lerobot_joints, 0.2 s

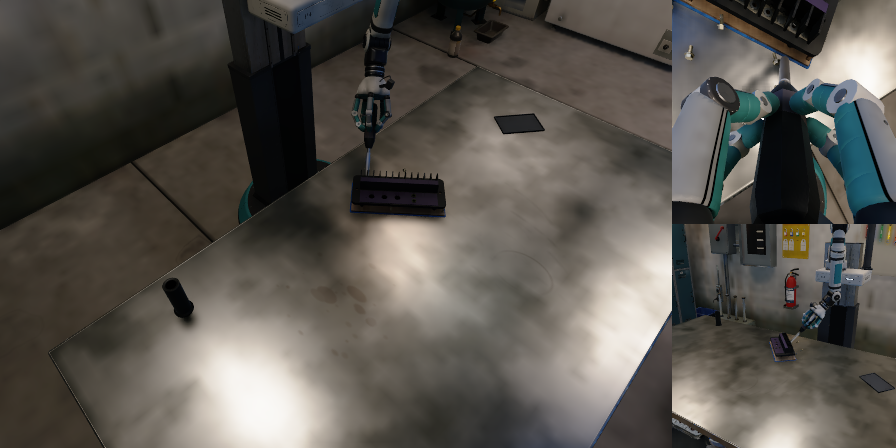R joints -18 53 138 -119 46 -50, 418 -48 127, 40 -53 -74, -91 -29 -29, 27, tips 0 -20 144, 20 -6 145, 13 17 145, -13 18 145, -21 -6 145. Torso joints 832. Base. Camera 1103 -917 973, -45 47 -76, 73 69 -1
{"j1.pos": -18.2, "j2.pos": 53.3, "j3.pos": 137.5, "j4.pos": -119.3, "j5.pos": 46.3, "j6.pos": -50.2, "grip.pos": 17, "thumb_x.pos": 0.0, "thumb_y.pos": -19.7, "thumb_z.pos": 144.4, "index_x.pos": 19.8, "index_y.pos": -6.0, "index_z.pos": 144.5, "middle_x.pos": 12.6, "middle_y.pos": 17.4, "middle_z.pos": 144.8, "ring_x.pos": -13.3, "ring_y.pos": 18.4, "ring_z.pos": 144.7, "little_x.pos": -20.5, "little_y.pos": -5.9, "little_z.pos": 144.6, "t1.pos": 832.2, "forward.pos": 0.0, "left.pos": 0.0, "turn_left.pos": 0.0}

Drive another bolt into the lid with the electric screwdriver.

{"j1.pos": -19.1, "j2.pos": 53.2, "j3.pos": 137.7, "j4.pos": -118.6, "j5.pos": 46.2, "j6.pos": -50.1, "grip.pos": 7, "thumb_x.pos": -1.0, "thumb_y.pos": 0.3, "thumb_z.pos": 132.4, "index_x.pos": -13.2, "index_y.pos": 17.0, "index_z.pos": 112.5, "middle_x.pos": -12.3, "middle_y.pos": -15.0, "middle_z.pos": 109.7, "ring_x.pos": 19.6, "ring_y.pos": -8.0, "ring_z.pos": 111.0, "little_x.pos": 7.5, "little_y.pos": 0.3, "little_z.pos": 126.6, "t1.pos": 832.4, "forward.pos": 0.0, "left.pos": 0.0, "turn_left.pos": 0.0}
